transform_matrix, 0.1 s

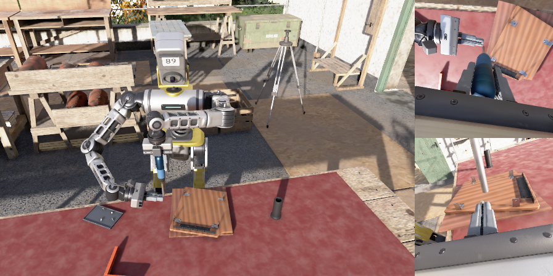R 444 -39 80, -3 98 -19, 100 3 0, 2. L 453 -24 268, -1 1 -100, -3 100 1, 32. Base. Camera 1407 168 1005, -85 0 -53, 0 100 0
right matrix: -0.009 1.000 -0.029 0.444 0.192 0.030 0.981 -0.039 0.981 0.003 -0.192 0.080; gripper: 0.002
left matrix: -1.000 -0.031 -0.005 0.453 -0.031 0.999 0.010 -0.024 0.005 0.010 -1.000 0.268; gripper: 0.032
base: 0.000 0.000 0.000

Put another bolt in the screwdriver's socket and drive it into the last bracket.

right matrix: -0.009 1.000 -0.029 0.444 0.192 0.030 0.981 -0.040 0.981 0.003 -0.192 0.080; gripper: 0.000
left matrix: -0.999 -0.039 -0.006 0.447 -0.039 0.999 0.010 -0.028 0.005 0.010 -1.000 0.265; gripper: 0.022
